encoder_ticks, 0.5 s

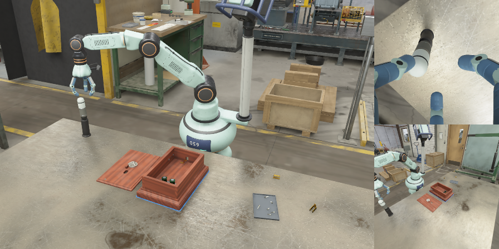R joints 66 38 53 11 85 -96, 269 -549 264, 2 2 -100, 87 49 3, 61, tips 0 -39 147, 33 20 147, -33 20 147. Torso joints 180. Base. Camera 1561 565 907, -82 -34 -45, -39 92 2
2796,2485,2646,2177,3015,957,61,0,-39,147,33,20,147,-33,20,147,180,0,0,2048

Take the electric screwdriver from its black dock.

2805,2559,2511,2161,3074,954,62,0,-39,147,34,20,147,-34,20,147,180,0,0,2048
